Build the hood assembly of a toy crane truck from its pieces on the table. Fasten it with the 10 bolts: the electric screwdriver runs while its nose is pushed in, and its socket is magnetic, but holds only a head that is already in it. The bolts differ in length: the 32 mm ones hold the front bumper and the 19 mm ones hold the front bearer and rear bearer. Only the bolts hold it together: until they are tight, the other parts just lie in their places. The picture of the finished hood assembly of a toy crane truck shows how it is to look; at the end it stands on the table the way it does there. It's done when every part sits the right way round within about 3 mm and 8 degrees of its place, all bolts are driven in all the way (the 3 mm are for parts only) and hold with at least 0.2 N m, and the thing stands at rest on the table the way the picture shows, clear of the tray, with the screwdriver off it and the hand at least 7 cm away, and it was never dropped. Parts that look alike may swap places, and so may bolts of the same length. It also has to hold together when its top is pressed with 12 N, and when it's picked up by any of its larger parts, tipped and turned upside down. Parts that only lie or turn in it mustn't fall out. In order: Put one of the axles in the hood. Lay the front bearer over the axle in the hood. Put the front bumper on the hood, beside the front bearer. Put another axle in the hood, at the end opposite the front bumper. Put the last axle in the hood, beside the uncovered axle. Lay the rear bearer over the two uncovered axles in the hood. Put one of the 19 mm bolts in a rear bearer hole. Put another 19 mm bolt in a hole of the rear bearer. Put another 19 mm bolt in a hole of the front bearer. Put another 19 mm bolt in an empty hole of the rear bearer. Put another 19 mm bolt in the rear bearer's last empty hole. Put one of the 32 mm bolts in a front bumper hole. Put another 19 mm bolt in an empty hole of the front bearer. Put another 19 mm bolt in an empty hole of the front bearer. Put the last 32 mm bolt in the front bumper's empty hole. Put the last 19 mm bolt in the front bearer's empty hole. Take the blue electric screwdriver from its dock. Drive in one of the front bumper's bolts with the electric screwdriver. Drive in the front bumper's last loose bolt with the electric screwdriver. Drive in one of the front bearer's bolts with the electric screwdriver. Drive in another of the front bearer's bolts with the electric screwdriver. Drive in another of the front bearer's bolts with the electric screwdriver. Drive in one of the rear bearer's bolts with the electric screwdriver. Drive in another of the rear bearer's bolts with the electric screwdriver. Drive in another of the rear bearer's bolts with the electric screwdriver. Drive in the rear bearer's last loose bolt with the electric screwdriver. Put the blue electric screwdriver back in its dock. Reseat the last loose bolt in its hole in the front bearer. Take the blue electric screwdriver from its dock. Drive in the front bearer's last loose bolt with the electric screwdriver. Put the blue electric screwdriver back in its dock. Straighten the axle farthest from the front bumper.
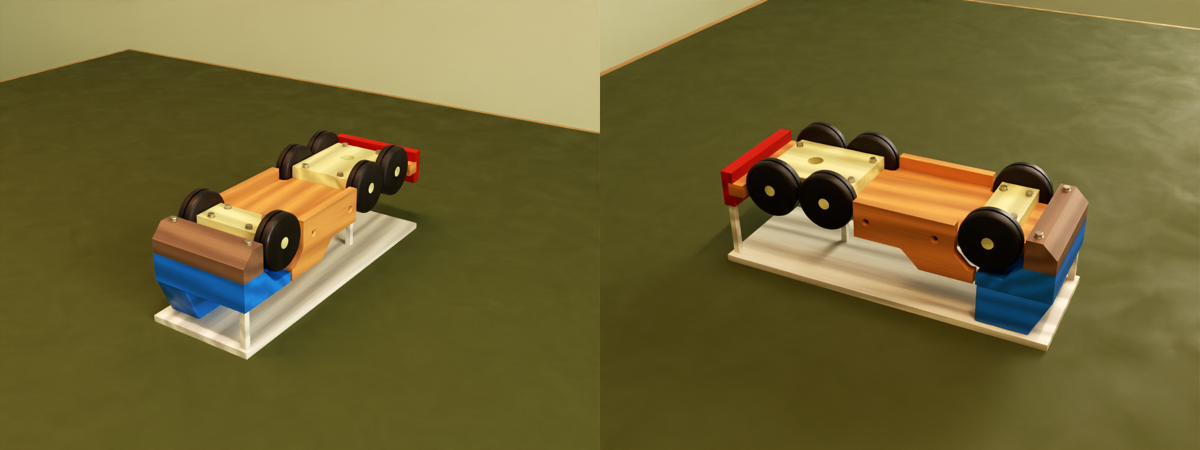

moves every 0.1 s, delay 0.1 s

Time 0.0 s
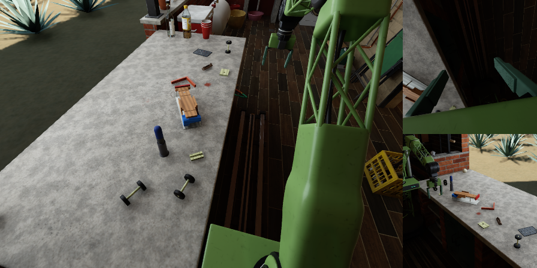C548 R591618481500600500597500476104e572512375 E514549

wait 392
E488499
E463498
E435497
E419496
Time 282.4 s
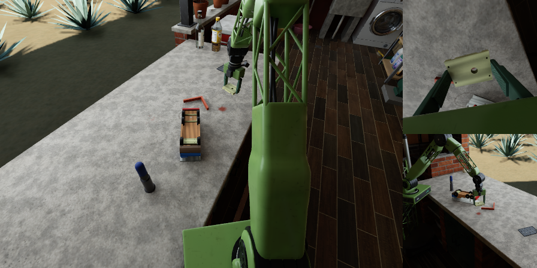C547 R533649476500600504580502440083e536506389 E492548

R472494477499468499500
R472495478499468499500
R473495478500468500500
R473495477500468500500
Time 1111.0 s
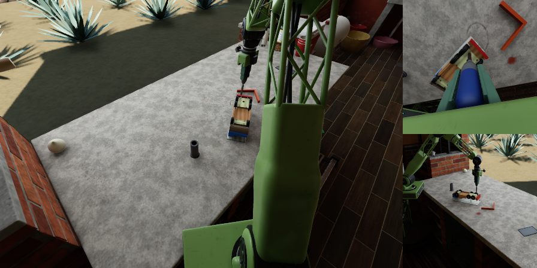C547 R552629472502600497569501572032e546498380 E492548

R501502500
R500503500
R500503500
R500503500
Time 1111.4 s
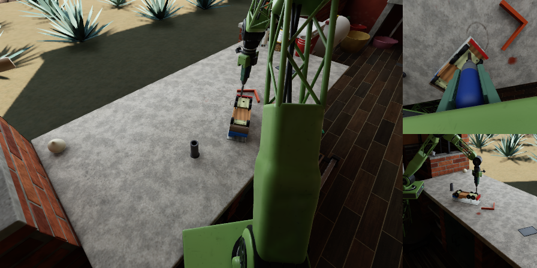C547 R552631472502600497569501572032e546498381 E492548

R500502500
R500502500
R500502500
hold
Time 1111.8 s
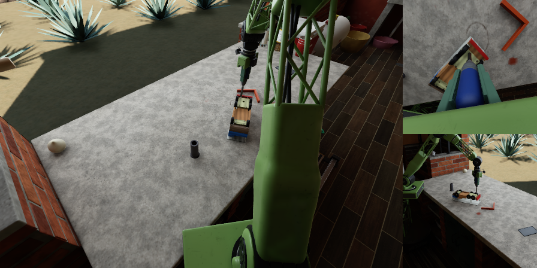C547 R552632472502600497569501572032e546499381 E492548

hold
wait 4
R500501499
R500504499
R500505499
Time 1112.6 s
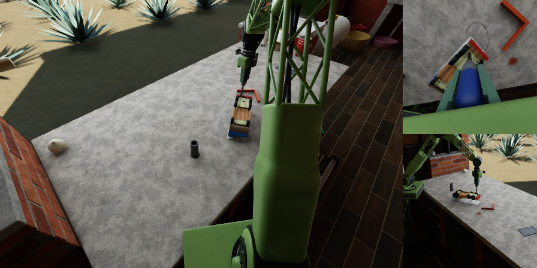C547 R552633472502600497569501572032e546499382 E492548

R500505499
R500505500
hold
R500504500
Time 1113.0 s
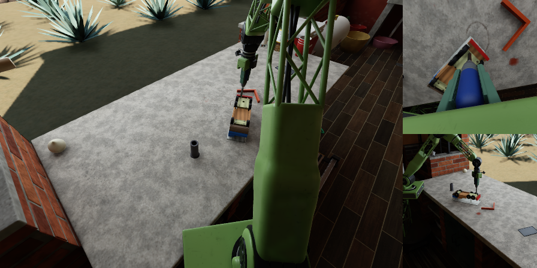C547 R552634472503600497569500572032e546499382 E492548

R500505500
R500505500500500500500
hold
hold
